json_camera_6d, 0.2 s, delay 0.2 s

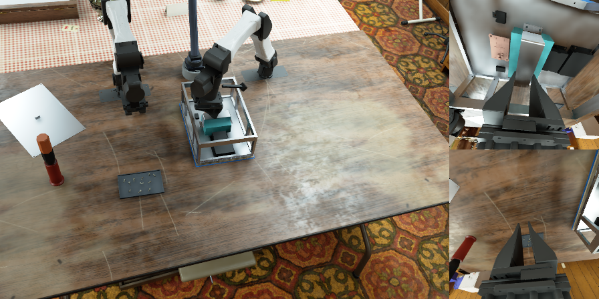R -317 -140 1577, -6 70 72, 96 -17 24, 16. L -37 -134 1672, -24 64 73, 25 77 -59, 31. Camera 2071, 9 -62 -78
{"right": {"position": [-0.317, -0.140, 1.577], "rotation": [-0.289, -0.698, 0.655, 0.955, -0.169, 0.242], "gripper": 0.016}, "left": {"position": [-0.037, -0.134, 1.672], "rotation": [0.939, -0.037, 0.341, 0.245, 0.768, -0.592], "gripper": 0.031}}

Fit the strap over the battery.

{"right": {"position": [-0.317, -0.140, 1.576], "rotation": [-0.289, -0.698, 0.655, 0.956, -0.168, 0.242], "gripper": 0.016}, "left": {"position": [-0.039, -0.126, 1.682], "rotation": [0.939, -0.037, 0.342, 0.246, 0.768, -0.591], "gripper": 0.029}}
